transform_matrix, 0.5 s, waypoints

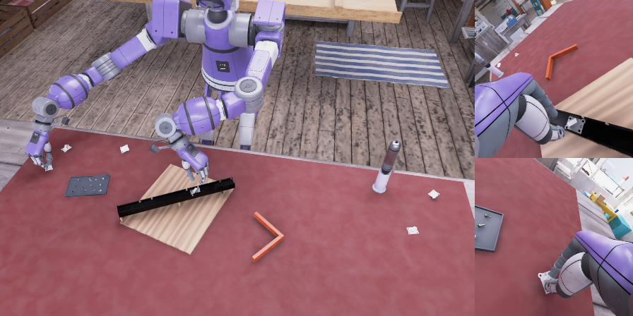R 540 -585 32, 0 0 -100, 98 -21 0, 0, tips 15 37 124, 16 56 125, 7 45 65, -10 42 57. L 562 21 97, 0 0 -100, -24 -97 0, 9, tips 15 -30 125, 15 -64 126, 7 -44 74, -10 -40 66. Base. Camera 1419 339 1082, -70 -14 -70, -19 98 -1
right matrix: 0.210 0.978 -0.004 0.540 0.978 -0.210 -0.004 -0.585 -0.005 -0.003 -1.000 0.032; gripper: 0.000; thumb: 0.015 0.037 0.124; index: 0.016 0.056 0.125; middle: 0.007 0.045 0.065; ring: -0.010 0.042 0.057
left matrix: 0.970 -0.242 -0.001 0.562 -0.242 -0.970 0.000 0.021 -0.001 0.001 -1.000 0.097; gripper: 0.009; thumb: 0.015 -0.030 0.125; index: 0.015 -0.064 0.126; middle: 0.007 -0.044 0.074; ring: -0.010 -0.040 0.066
base: 0.000 0.000 0.000

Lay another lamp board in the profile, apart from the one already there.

right matrix: 0.218 0.976 -0.004 0.540 0.976 -0.218 -0.004 -0.585 -0.005 -0.003 -1.000 0.090; gripper: 0.001; thumb: 0.017 0.044 0.122; index: 0.017 0.049 0.123; middle: 0.007 0.045 0.064
left thumb: 0.014 -0.029 0.125; index: 0.015 -0.064 0.125; middle: 0.007 -0.044 0.075
